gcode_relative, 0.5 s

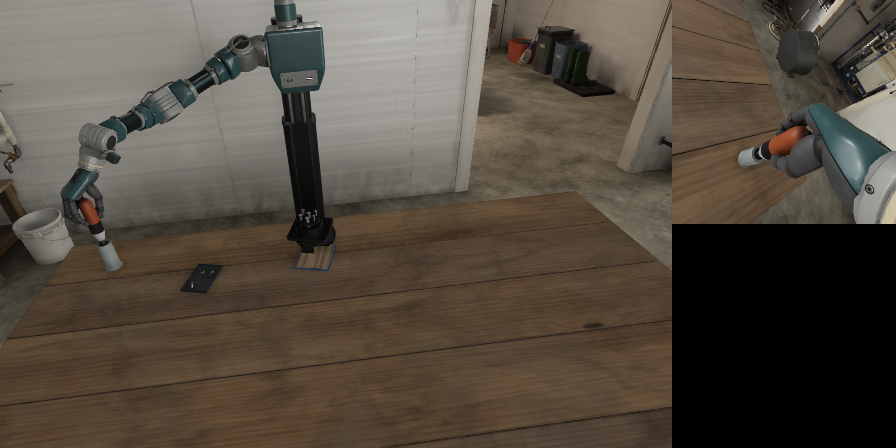R 620 -610 177, 0 0 -100, 71 -71 0, 26, tips 16 24 124, 24 66 125, 7 65 125, -10 43 56, -22 42 51. Base. Camera 1660 1 761, -83 6 -56, 11 99 -6

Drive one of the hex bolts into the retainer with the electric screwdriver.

G91 G1 X0.8 Y9.4 Z76.6 A0.0 B0.0 C-1.5 S10.7
